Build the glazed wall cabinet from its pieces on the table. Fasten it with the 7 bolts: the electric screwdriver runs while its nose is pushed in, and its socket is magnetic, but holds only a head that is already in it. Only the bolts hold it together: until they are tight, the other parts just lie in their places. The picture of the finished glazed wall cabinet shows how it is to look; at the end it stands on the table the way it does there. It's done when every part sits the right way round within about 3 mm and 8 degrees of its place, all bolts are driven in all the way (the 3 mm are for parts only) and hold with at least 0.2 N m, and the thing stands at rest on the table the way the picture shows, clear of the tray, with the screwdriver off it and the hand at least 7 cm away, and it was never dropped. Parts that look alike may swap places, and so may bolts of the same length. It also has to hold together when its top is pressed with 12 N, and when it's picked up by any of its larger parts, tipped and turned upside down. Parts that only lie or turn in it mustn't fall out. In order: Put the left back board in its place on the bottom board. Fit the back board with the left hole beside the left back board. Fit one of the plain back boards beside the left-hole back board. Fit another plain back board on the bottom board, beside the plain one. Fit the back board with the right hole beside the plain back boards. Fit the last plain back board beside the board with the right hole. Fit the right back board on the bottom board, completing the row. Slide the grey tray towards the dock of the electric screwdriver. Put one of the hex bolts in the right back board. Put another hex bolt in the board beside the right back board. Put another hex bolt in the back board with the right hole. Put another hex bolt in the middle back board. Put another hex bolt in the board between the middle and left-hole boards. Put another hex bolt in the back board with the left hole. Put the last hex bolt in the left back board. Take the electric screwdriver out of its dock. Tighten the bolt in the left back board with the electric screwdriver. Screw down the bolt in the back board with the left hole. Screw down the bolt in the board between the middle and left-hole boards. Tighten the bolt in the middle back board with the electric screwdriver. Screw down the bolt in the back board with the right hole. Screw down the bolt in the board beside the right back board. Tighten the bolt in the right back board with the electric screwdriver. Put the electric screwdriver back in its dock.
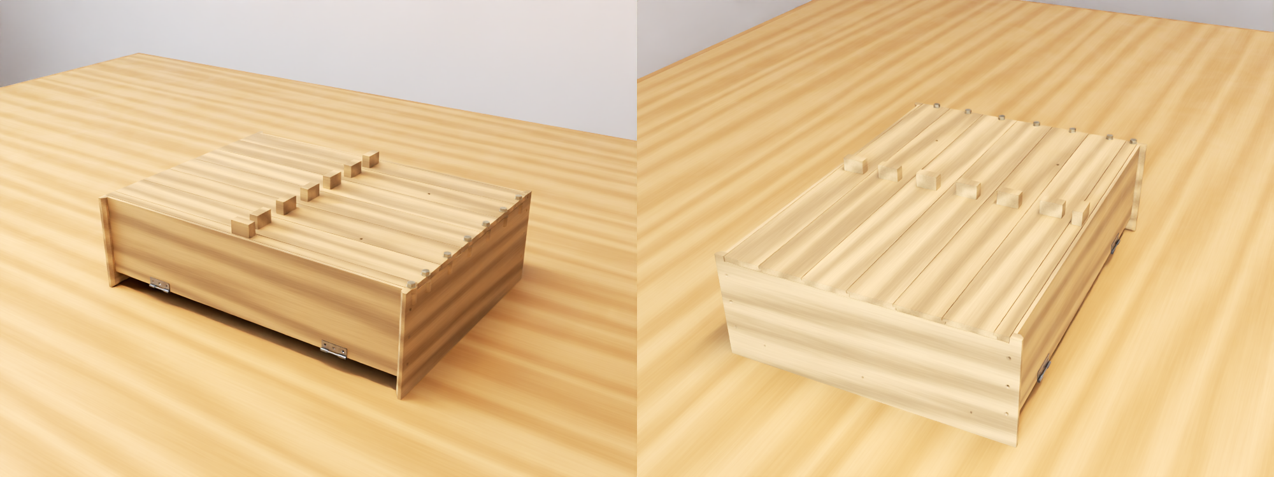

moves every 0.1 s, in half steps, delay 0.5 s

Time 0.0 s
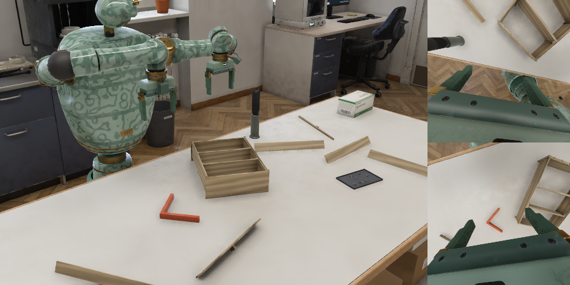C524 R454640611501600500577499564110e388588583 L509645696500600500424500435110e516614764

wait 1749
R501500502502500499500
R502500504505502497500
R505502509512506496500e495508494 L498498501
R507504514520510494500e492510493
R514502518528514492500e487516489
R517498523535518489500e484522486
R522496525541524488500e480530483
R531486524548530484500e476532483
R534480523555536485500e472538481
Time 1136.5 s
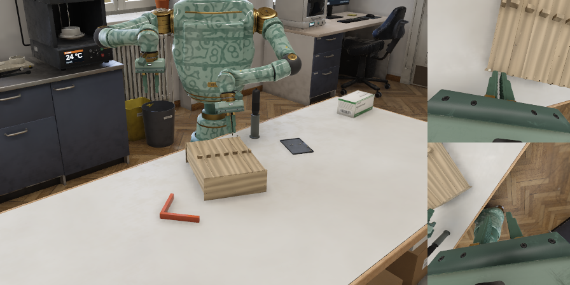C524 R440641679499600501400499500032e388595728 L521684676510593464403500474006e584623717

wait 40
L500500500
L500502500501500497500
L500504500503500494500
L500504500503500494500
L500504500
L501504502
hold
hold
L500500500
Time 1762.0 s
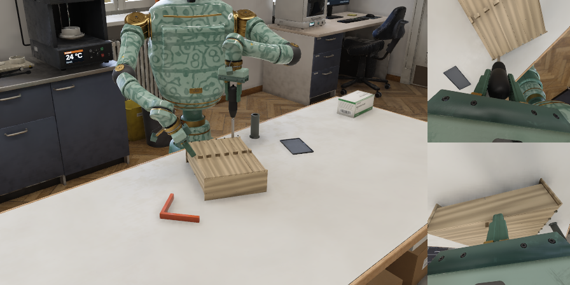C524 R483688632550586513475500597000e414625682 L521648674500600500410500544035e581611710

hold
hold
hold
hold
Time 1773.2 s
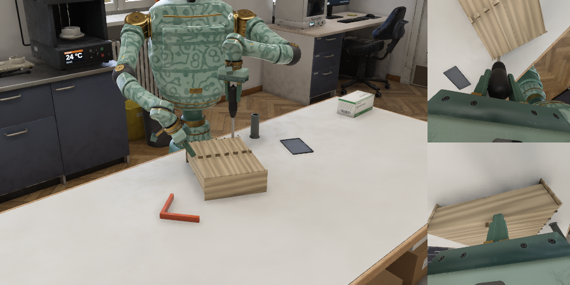C524 R483688632550586513475500597000e414625682 L521648674500600500410500544035e581611710

hold
hold
hold
hold
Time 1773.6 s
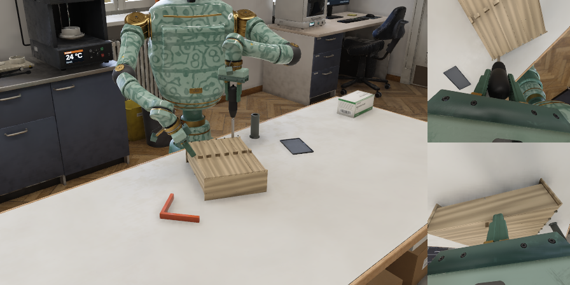C524 R483688632550586513475500597000e414625682 L521648674500600500410500544035e581611710

hold
hold
hold
hold
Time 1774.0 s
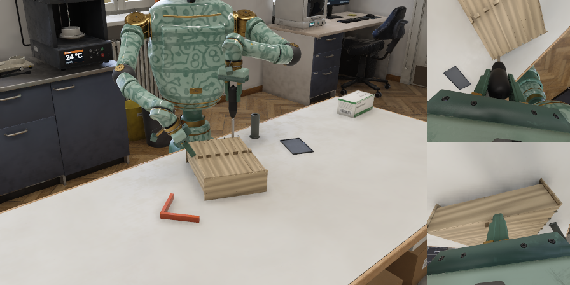C524 R483688632550586513475500597000e414625682 L521648674500600500410500544035e581611710

hold
hold
hold
hold
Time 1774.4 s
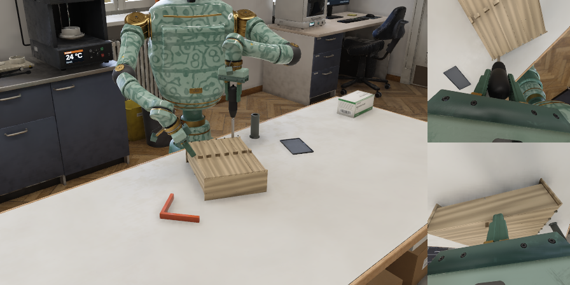C524 R483688632550586513475500597000e414625682 L521648674500600500410500544035e581611710

hold
hold
hold
hold
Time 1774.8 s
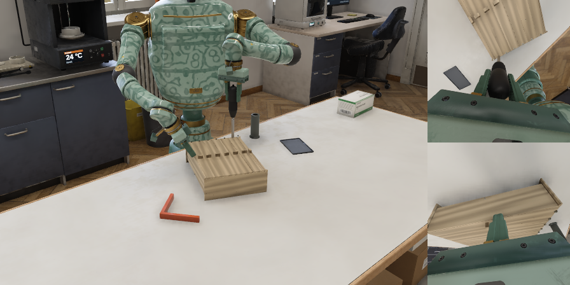C524 R483688632550586513475500597000e414625682 L521648674500600500410500544035e581611710

hold
hold
hold
hold
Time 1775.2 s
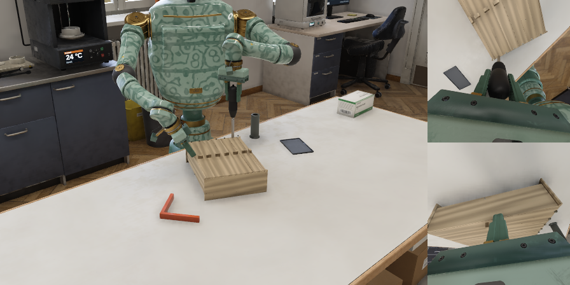C524 R483688632550586513475500597000e414625682 L521648674500600500410500544035e581611710

hold
hold
hold
hold
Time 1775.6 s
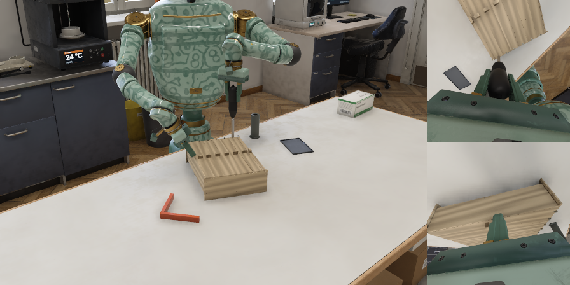C524 R483688632550586513475500597000e414625682 L521648674500600500410500544035e581611710

hold
hold
hold
hold
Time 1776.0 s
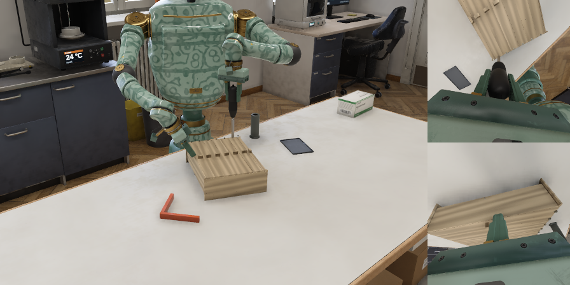C524 R483688632550586513475500597000e414625682 L521648674500600500410500544035e581611710

hold
hold
hold
hold
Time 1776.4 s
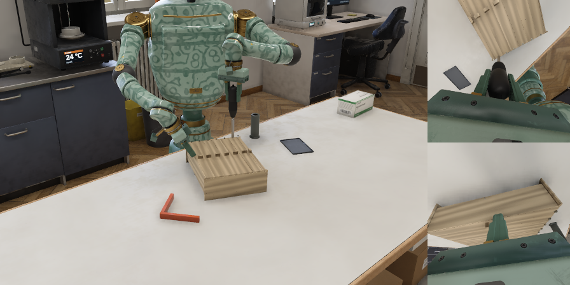C524 R483688632550586513475500597000e414625682 L521648674500600500410500544035e581611710

hold
hold
hold
hold
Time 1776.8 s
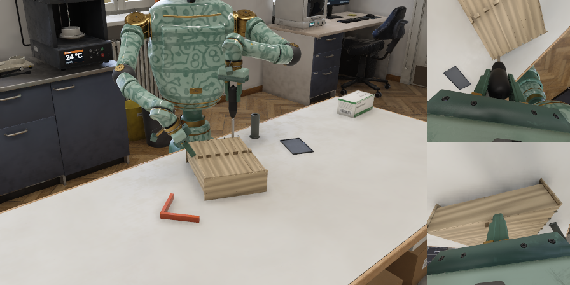C524 R483688632550586513475500597000e414625682 L521648674500600500410500544035e581611710

hold
hold
hold
hold
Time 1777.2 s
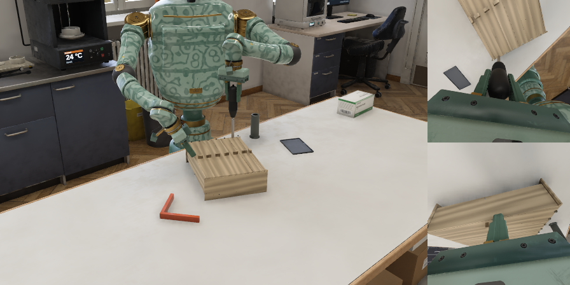C524 R483688632550586513475500597000e414625682 L521648674500600500410500544035e581611710

hold
hold
hold
hold
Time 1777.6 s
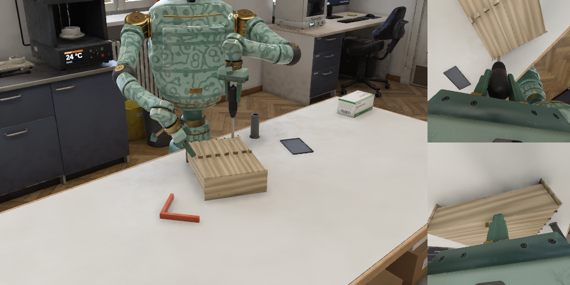C524 R483688632550586513475500597000e414625682 L521648674500600500410500544035e581611710

hold
hold
hold
hold
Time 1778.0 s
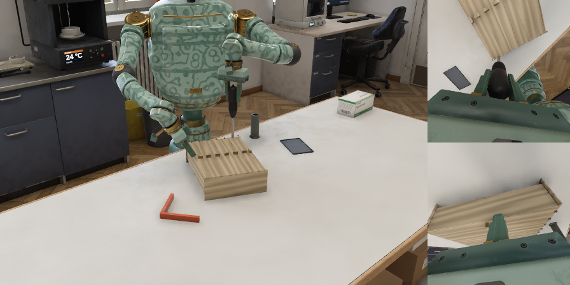C524 R483688632550586513475500597000e414625682 L521648674500600500410500544035e581611710

hold
hold
hold
hold
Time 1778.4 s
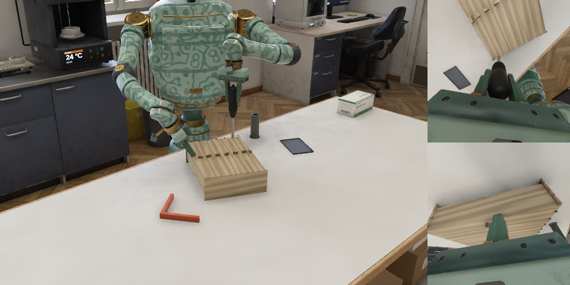C524 R483688632550586513475500597000e414625682 L521648674500600500410500544035e581611710

hold
hold
hold
hold
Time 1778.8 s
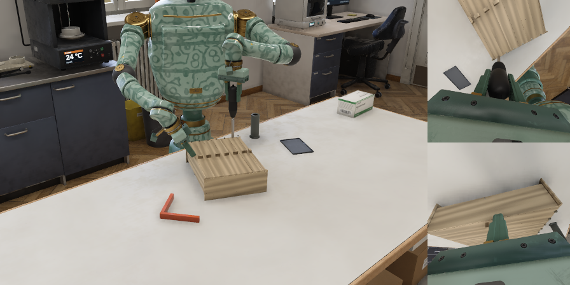C524 R483688632550586513475500597000e414625682 L521648674500600500410500544035e581611710

hold
hold
hold
hold
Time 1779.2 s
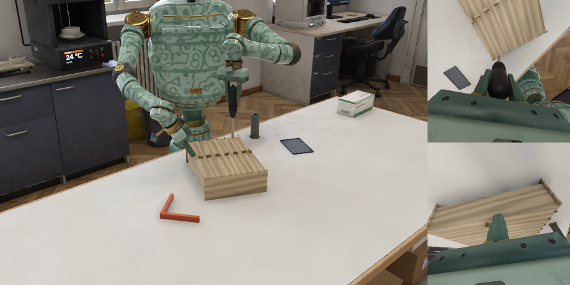C524 R483688632550586513475500597000e414625682 L521648674500600500410500544035e581611710

hold
hold
hold
hold
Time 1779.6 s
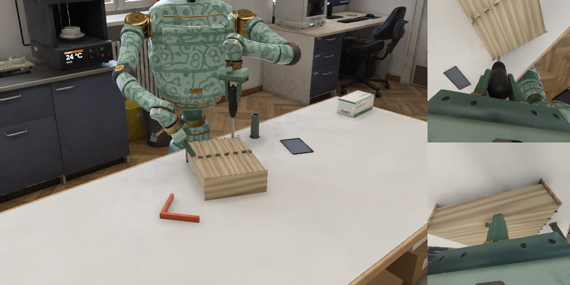C524 R483688632550586513475500597000e414625682 L521648674500600500410500544035e581611710

hold
hold
hold
hold
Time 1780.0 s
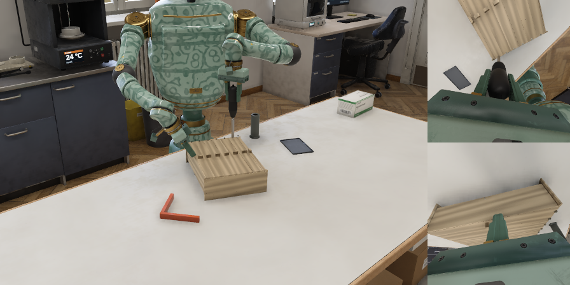C524 R483688632550586513475500597000e414625682 L521648674500600500410500544035e581611710

hold
hold
hold
hold
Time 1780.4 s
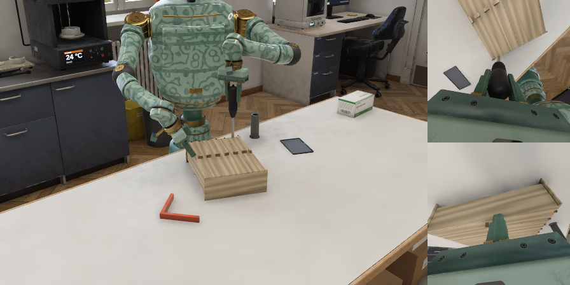C524 R483688632550586513475500597000e414625682 L521648674500600500410500544035e581611710

hold
hold
hold
hold
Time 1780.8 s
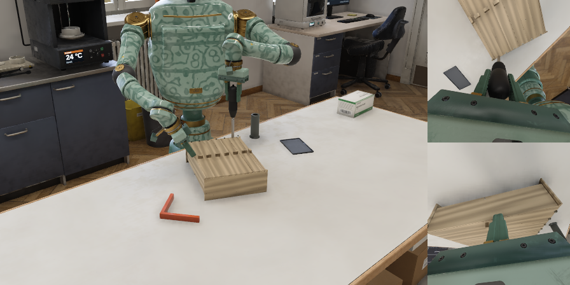C524 R483688632550586513475500597000e414625682 L521648674500600500410500544035e581611710

hold
hold
hold
hold
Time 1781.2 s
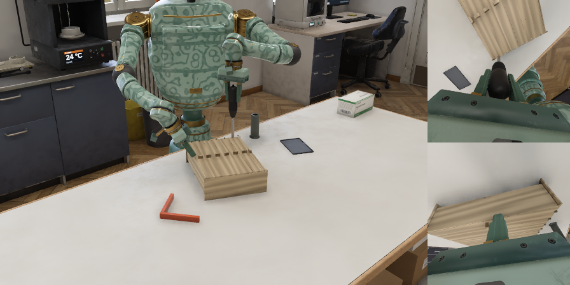C524 R483688632550586513475500597000e414625682 L521648674500600500410500544035e581611710

hold
hold
hold
hold
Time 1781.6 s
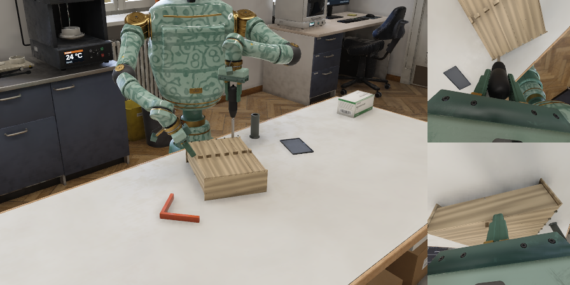C524 R483688632550586513475500597000e414625682 L521648674500600500410500544035e581611710

hold
hold
hold
hold
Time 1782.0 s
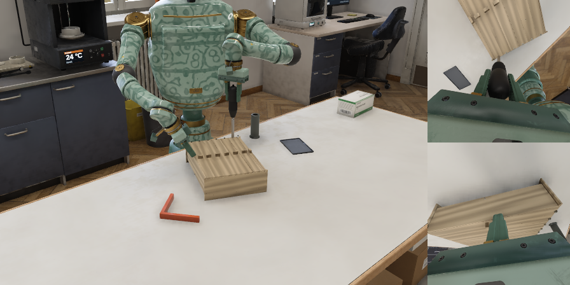C524 R483688632550586513475500597000e414625682 L521648674500600500410500544035e581611710

hold
hold
hold
hold
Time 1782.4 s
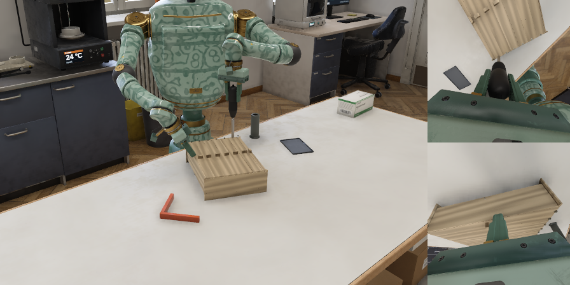C524 R483688632550586513475500597000e414625682 L521648674500600500410500544035e581611710

hold
hold
hold
hold
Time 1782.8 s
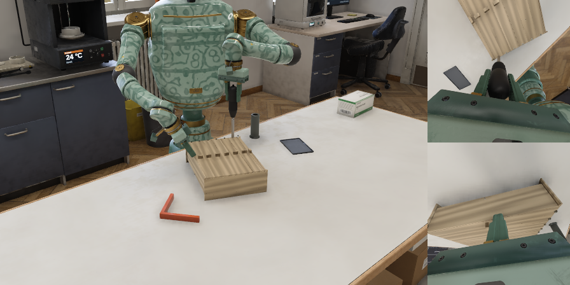C524 R483688632550586513475500597000e414625682 L521648674500600500410500544035e581611710

hold
hold
hold
hold
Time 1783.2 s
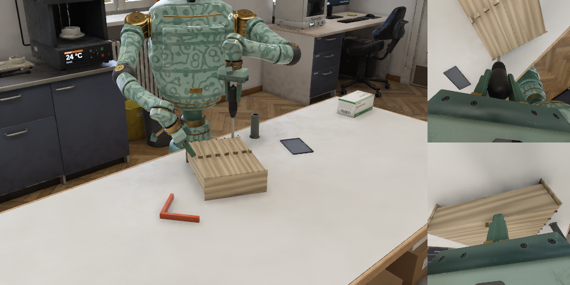C524 R483688632550586513475500597000e414625682 L521648674500600500410500544035e581611710

hold
hold
hold
hold
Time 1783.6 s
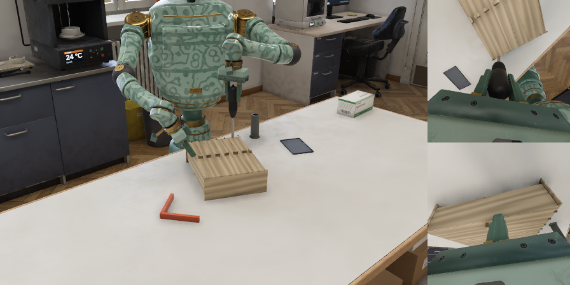C524 R483688632550586513475500597000e414625682 L521648674500600500410500544035e581611710

hold
hold
hold
hold
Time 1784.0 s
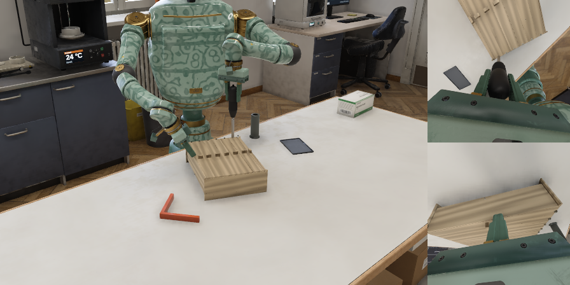C524 R483688632550586513475500597000e414625682 L521648674500600500410500544035e581611710

hold
hold
hold
hold
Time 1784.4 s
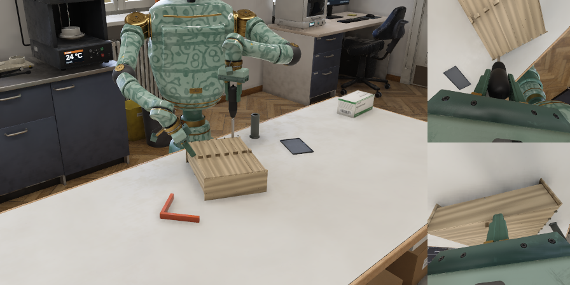C524 R483688632550586513475500597000e414625682 L521648674500600500410500544035e581611710

hold
hold
hold
hold
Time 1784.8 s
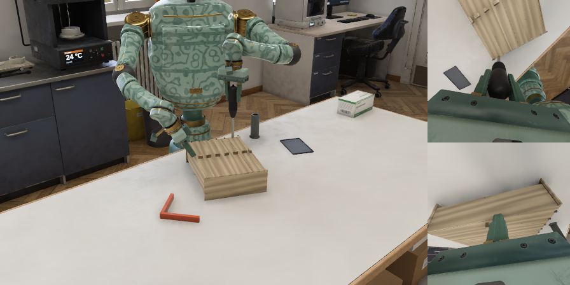C524 R483688632550586513475500597000e414625682 L521648674500600500410500544035e581611710

hold
hold
hold
hold
